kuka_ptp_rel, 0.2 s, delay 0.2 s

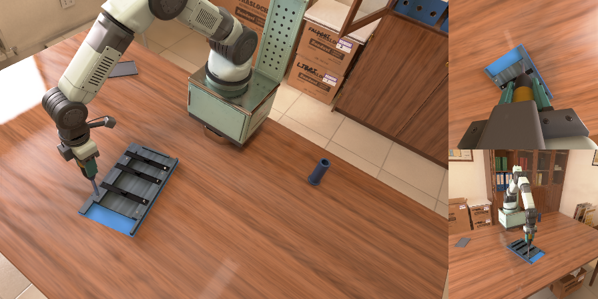R joints 9 45 -2 90 2 46 -4, 533 -126 950, 0 0 -100, -13 -99 0, 37. Camera 781 397 1703, -56 -28 -78, -57 81 12

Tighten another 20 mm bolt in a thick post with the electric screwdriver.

PTP_REL {A1 0.01, A2 0.31, A3 0.02, A4 0.06, A5 0.01, A6 -0.37, A7 -0.01}
GRIP(0.0)
